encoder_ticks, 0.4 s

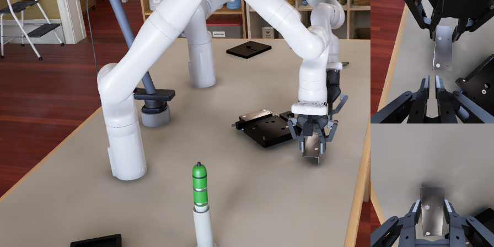R joints 31 48 26 89 -30 51 -81, 561 -172 47, -3 6 -100, -100 -2 3, 45. L joints 3 58 -40 82 12 32 52, 578 -48 66, 5 -50 -86, -99 -11 1, 11. Camera 810 -1582 851, -36 82 -44, 93 35 -12
2398,2598,2349,3060,1704,2627,1126,45,2082,2710,1596,2985,2188,2408,2640,11

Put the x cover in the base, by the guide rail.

2400,2585,2355,3053,1712,2648,1119,35,2065,2690,1585,2991,2179,2429,2641,11
